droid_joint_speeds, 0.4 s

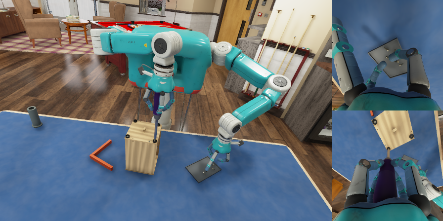R joints 101 17 -65 58 92 -102 -42, 508 2 351, 2 -4 -100, -25 97 -4, 25, tips 0 -19 123, 19 0 123, 0 19 122, -19 0 123. L joints 58 61 -79 104 -106 69 112, 419 295 52, 0 -1 -100, 58 82 0, 12, tips 0 12 111, 97 0 108, 0 -13 111, -96 0 108. Torso joints 475. Base. Camera 1038 39 695, -83 -1 -55, -9 99 11

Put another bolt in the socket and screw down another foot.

[-0.03, -0.01, -0.01, 0.00, -0.02, 0.02, 0.00, 0.92, 0.000, 0.000, 0.000, 0.000, 0.000, 0.000, 0.000, 0.000, 0.000, 0.000, 0.000, 0.000, 0.00, 0.00, 0.00, -0.01, 0.00, 0.00, 0.00, 0.91, 0.000, 0.000, 0.000, 0.000, 0.000, 0.000, 0.000, 0.000, 0.000, 0.000, 0.000, 0.000, 0.000, 0.000, 0.000, 0.000]
